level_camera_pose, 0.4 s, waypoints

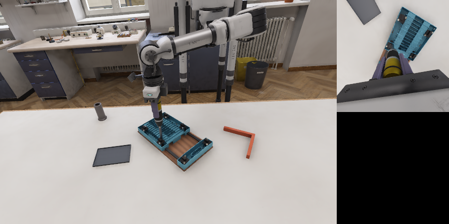R -74 393 556, -1 100 0, 19 0 98, 33. Base. Camera 573, -5 58 81, 100 8 0
R481598389499600500519500598033 B500500500

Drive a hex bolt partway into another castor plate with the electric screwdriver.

R481598389499600500547500588024
